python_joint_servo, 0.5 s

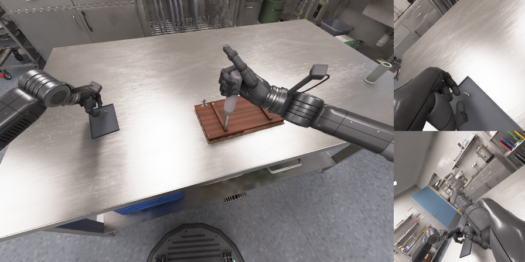R joints 73 63 -74 118 25 12 136, 471 -64 245, -18 98 3, 98 17 14, 0, tips 65 95 80, 22 34 65, 5 31 59, -11 28 55, -27 36 70. L joints 66 57 -55 96 50 -68 43, 596 333 30, 0 -3 -100, -99 -11 0, 4, tips 17 -33 106, 18 -61 108, 7 -44 74, -10 -40 66, -21 -39 60. Torso joints 179. Base. Camera 156 -5 489, 58 -5 -81, -6 -100 1
right.servo_j([1.279, 1.094, -1.286, 2.064, 0.439, 0.204, 2.375])
right.gripper.move(0.000)
right.move_thumb(0.065, 0.095, 0.080)
right.move_index(0.022, 0.034, 0.065)
right.move_middle(0.005, 0.031, 0.059)
right.move_ring(-0.011, 0.028, 0.055)
right.move_little(-0.027, 0.036, 0.070)
left.servo_j([1.159, 0.987, -0.964, 1.671, 0.874, -1.187, 0.745])
left.gripper.move(0.004)
left.move_thumb(0.017, -0.033, 0.106)
left.move_index(0.018, -0.061, 0.108)
left.move_middle(0.007, -0.044, 0.074)
left.move_ring(-0.010, -0.040, 0.066)
left.move_little(-0.021, -0.039, 0.060)
torso.move(0.179)
base.move(0.000, 0.000, 0.000)

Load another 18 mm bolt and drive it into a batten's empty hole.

right.servo_j([1.242, 1.088, -1.264, 2.058, 0.452, 0.211, 2.362])
right.move_thumb(0.064, 0.096, 0.080)
right.move_index(0.022, 0.035, 0.061)
right.move_middle(0.005, 0.035, 0.056)
right.move_ring(-0.011, 0.031, 0.051)
right.move_little(-0.027, 0.037, 0.066)
left.move_middle(0.007, -0.043, 0.074)
left.move_ring(-0.010, -0.040, 0.065)
